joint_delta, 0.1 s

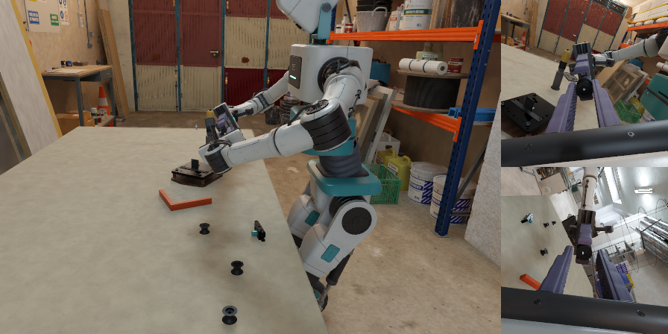R joints 38 47 -66 116 142 -24 31, 370 60 208, 7 100 -1, 50 -3 86, 41. L joints 62 67 -92 105 -1 55 -90, 371 92 207, -6 -100 0, -87 5 49, 26. Torso joints 334. Base. Camera 381 1245 491, -8 -94 -32, -100 7 4

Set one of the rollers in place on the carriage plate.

R545555476550494516564503 L524509496507458483517474 B500500500
